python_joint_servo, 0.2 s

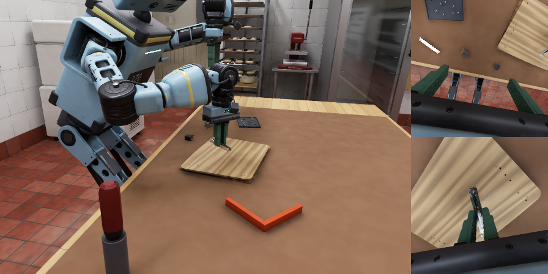R joints 91 52 -57 102 74 -102 86, 514 -313 74, -1 0 -100, -69 -73 0, 13. L joints 133 7 -74 93 -77 106 -91, 431 -27 289, 0 0 -100, 0 -100 0, 110. Torso joints 356. Base. Camera 662 -1217 426, -20 92 -35, 98 22 2
right.servo_j([1.580, 0.910, -0.996, 1.784, 1.296, -1.775, 1.509])
right.gripper.move(0.013)
left.servo_j([2.315, 0.126, -1.294, 1.620, -1.340, 1.857, -1.585])
left.gripper.move(0.110)
torso.move(0.356)
base.move(0.000, 0.000, 0.000)

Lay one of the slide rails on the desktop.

right.servo_j([1.655, 0.783, -1.056, 1.698, 1.280, -1.787, 1.398])
right.gripper.move(0.010)
left.servo_j([2.319, 0.125, -1.291, 1.619, -1.338, 1.859, -1.584])
torso.move(0.354)
